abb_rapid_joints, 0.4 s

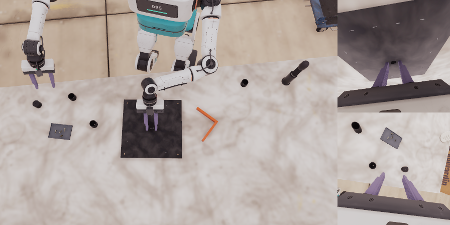R joints 123 50 -123 68 -79 76 -13, 606 -458 149, 30 -13 -95, 40 -89 24, 64. L joints 76 13 -72 74 -139 87 68, 668 89 29, 55 13 -83, -22 97 0, 34. Torso joints 206. Base. Camera 927 249 1375, -26 -7 -96, -23 97 -1
T_ROB_R: MoveAbsJ [123.2,50.3,-123.4,68.0,-79.5,76.2,-12.7], vmax, fine, tool0;
T_ROB_R: g_MoveTo 64.0;
T_ROB_L: MoveAbsJ [75.6,13.4,-72.3,73.6,-139.4,86.6,68.0], vmax, fine, tool0;
T_ROB_L: g_MoveTo 34.3;
Set_torso [205.8];
Set_base [0.0,0.0,0.0];

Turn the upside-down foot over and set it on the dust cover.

T_ROB_R: MoveAbsJ [115.1,47.1,-122.8,54.7,-79.2,68.0,8.2], vmax, fine, tool0;
T_ROB_R: g_MoveTo 67.0;
T_ROB_L: MoveAbsJ [75.3,13.3,-72.5,72.9,-139.5,86.1,67.8], vmax, fine, tool0;
Set_base [0.0,0.1,0.0];
